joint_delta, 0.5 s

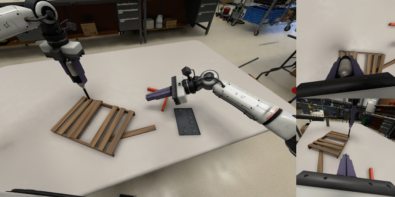R joints 59 29 -67 78 -65 53 -66, 524 46 96, 0 88 -48, 100 0 0, 2. L joints 99 52 -94 76 -86 94 24, 540 367 160, 1 1 -100, -1 -100 -1, 36. Torso joints 301. Base. Head 6 48. Camera 149 9 509, 66 7 -74, 11 -99 0

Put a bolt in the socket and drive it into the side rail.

R500500500501500500501498 L498511503512501489501465 B500500500
